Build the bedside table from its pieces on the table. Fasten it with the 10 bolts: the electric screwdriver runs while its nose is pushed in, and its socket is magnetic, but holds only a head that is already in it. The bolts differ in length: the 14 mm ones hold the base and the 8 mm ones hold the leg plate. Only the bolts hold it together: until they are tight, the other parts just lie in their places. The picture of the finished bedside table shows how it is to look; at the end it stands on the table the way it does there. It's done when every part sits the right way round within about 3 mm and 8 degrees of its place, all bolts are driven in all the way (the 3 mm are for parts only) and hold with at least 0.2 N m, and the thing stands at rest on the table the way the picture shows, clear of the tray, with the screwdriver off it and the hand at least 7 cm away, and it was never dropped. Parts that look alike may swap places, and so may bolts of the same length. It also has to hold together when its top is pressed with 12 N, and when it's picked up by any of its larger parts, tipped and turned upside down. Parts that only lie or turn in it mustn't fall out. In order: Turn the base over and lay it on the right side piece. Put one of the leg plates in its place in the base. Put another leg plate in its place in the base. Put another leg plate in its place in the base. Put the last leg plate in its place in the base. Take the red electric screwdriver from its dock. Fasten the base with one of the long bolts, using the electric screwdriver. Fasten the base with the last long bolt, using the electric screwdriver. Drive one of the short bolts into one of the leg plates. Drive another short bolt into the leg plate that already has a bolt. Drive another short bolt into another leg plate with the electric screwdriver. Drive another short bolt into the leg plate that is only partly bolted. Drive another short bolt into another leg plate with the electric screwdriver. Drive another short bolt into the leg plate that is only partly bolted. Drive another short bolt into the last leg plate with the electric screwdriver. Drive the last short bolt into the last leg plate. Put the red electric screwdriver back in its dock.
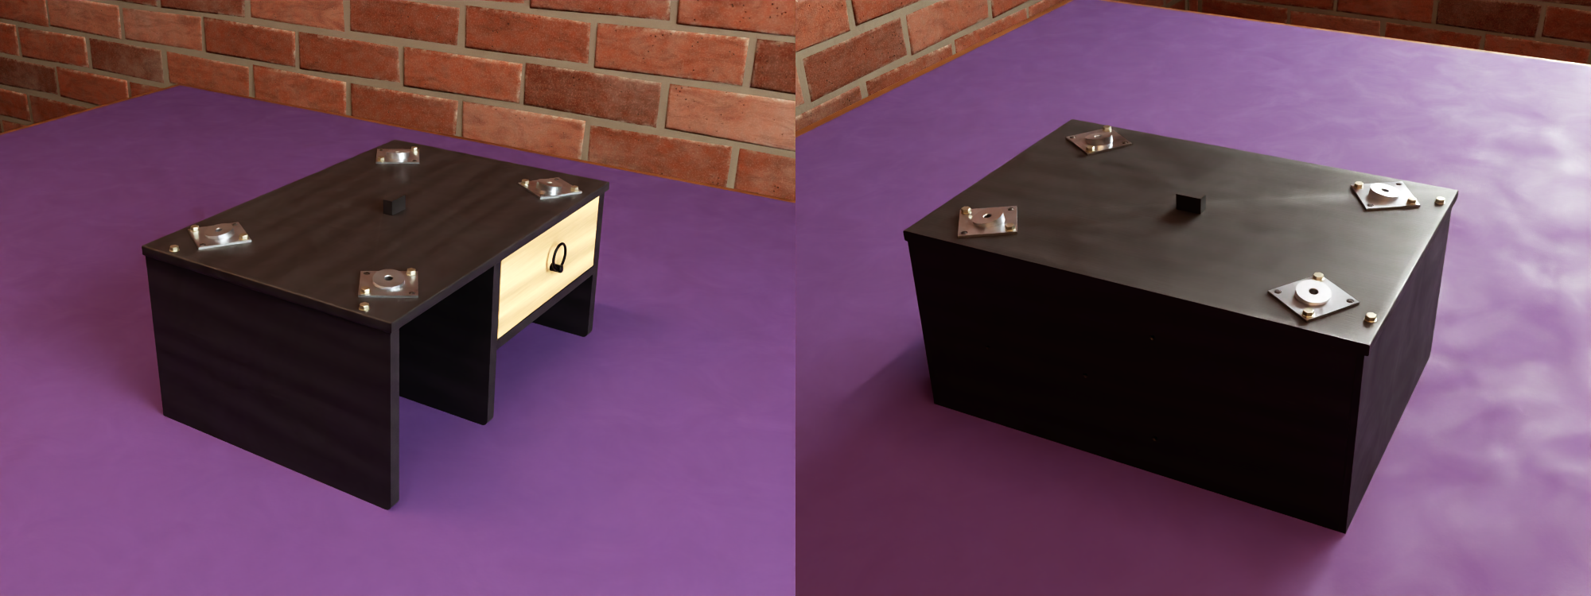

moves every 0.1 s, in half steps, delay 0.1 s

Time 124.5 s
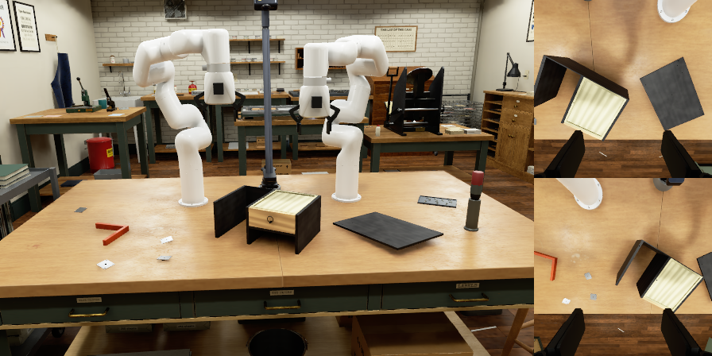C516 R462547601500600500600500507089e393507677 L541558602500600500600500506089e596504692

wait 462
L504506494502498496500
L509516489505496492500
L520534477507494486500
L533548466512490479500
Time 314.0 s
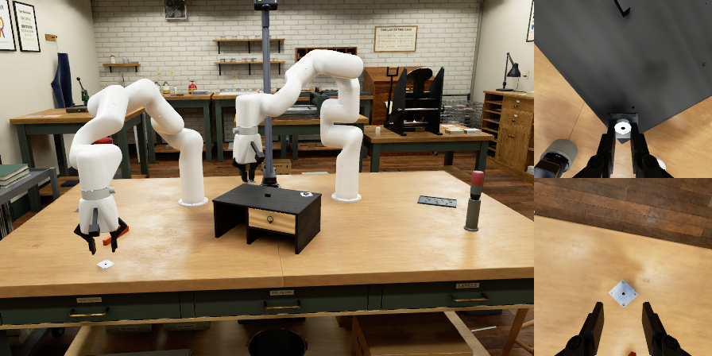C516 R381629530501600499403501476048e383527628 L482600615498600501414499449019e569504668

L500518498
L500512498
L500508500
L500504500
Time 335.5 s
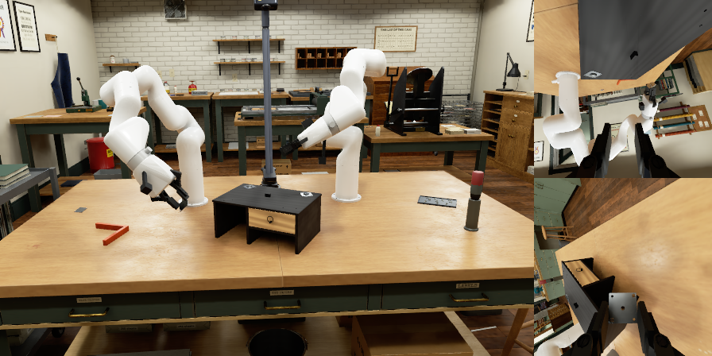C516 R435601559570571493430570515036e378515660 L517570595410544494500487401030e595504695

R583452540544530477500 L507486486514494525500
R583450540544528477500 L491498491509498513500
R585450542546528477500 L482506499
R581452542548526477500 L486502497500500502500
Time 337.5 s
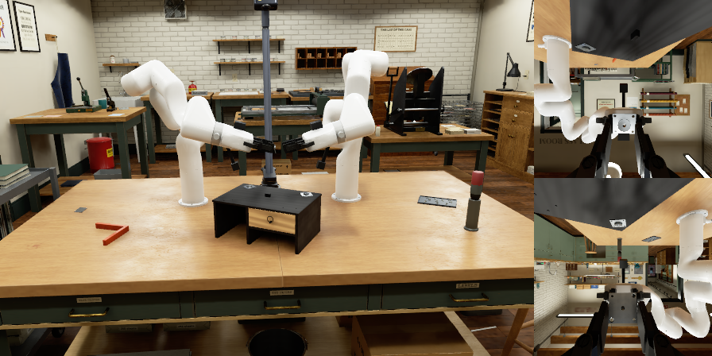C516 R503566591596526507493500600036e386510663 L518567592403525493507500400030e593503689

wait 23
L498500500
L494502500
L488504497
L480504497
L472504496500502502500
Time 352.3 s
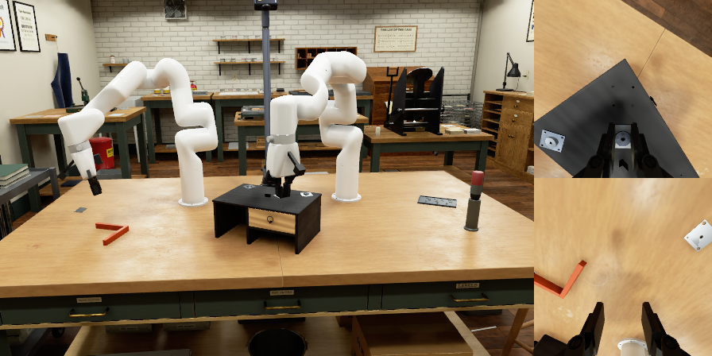C516 R336615628522597501460508591047e397508688 L514598565500600501414500449019e566509654

R429522559499494518500
R422524546499494520500e477512514
R423530538499494518500
R427532533499496516500
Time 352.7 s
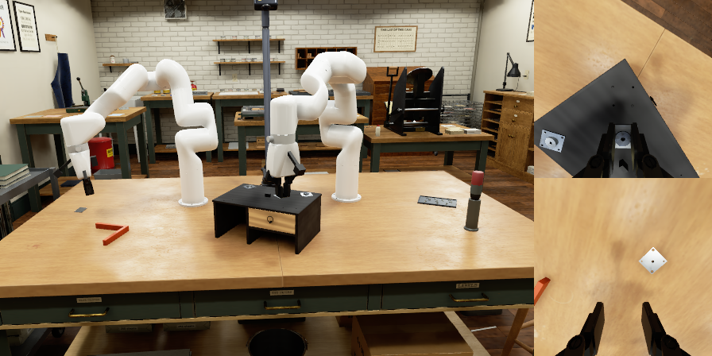C516 R321620642510600500455504589047e395509692 L514598565500600501414500449019e566509654

R444532524499496514500
R467530512499498510500
R486524501
R494516500
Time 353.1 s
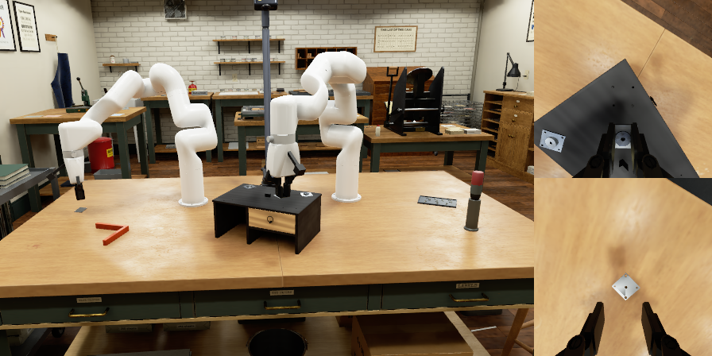C516 R309628647501600499452501588047e387514695 L514598565500600501414500449019e566509654

R498508498
hold
hold
hold
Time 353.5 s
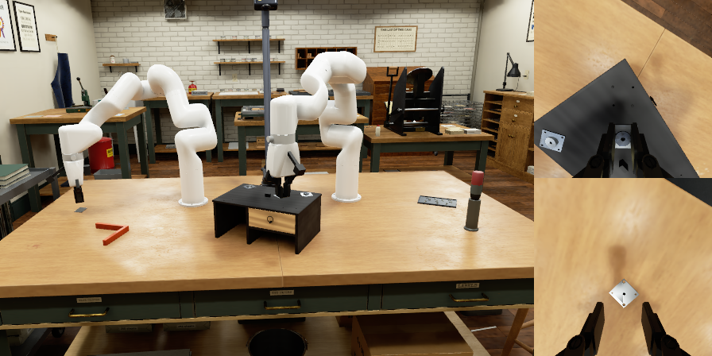C516 R309629648500600499452501588047e386515695 L514598565500600501414500449019e566509654

R500500500
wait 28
L502502496
L507504488500500498500
L511508481498500498500
L516512473498498498500
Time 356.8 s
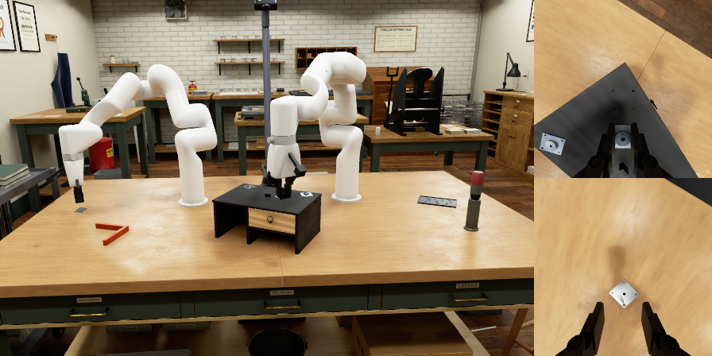C516 R309629648500600499452501588047e386515695 L515599563500600501414501449019e566510653

L518516469498498496500
L518516471498498496500
L512512475
L511514481498500498500
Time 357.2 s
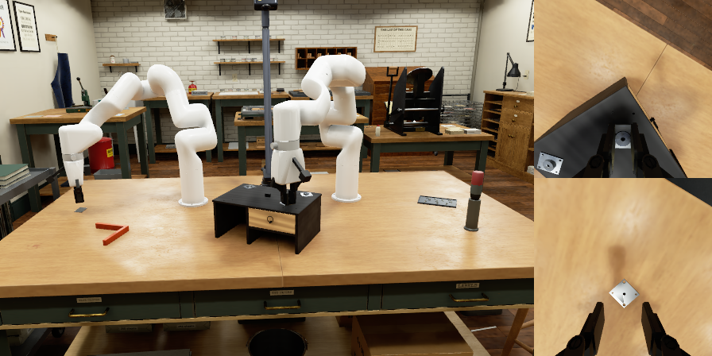C516 R309629648500600499452500588047e386515695 L518602557503600499415502448019e565512649

L507514490
L500508496
L500504498
L500504498
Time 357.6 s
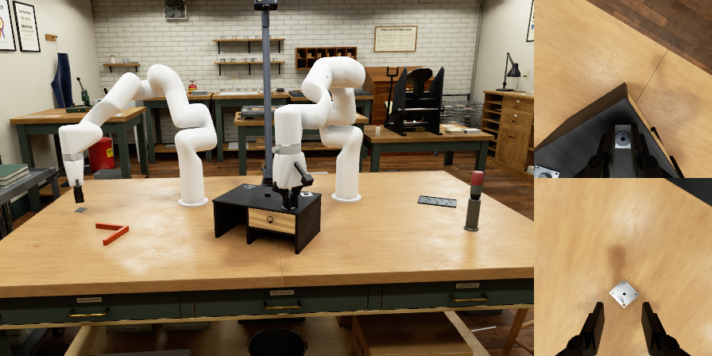C516 R309629648500600499452501588047e386515695 L519604555504600499415502448019e564513648

hold
L500500500
hold
L500500502
hold
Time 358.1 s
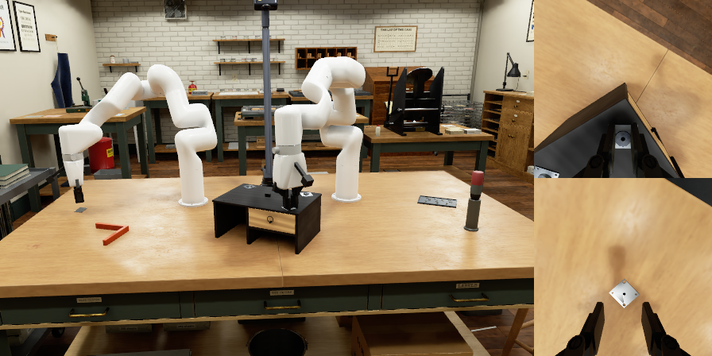C516 R309629648500600499452501588047e386515695 L519604555503600499415502448019e564513647

L498500500
hold
L500500498
hold
L502500500
L502502500500502502500
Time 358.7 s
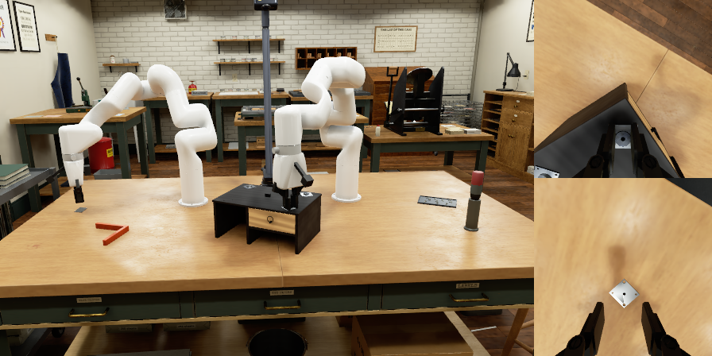C516 R309629648500600499452501588047e386515695 L519604555504600499415502448019e564513647

L502502500500506504500
L500504500502506504500
L502506498502498504500
L502506500502494502500
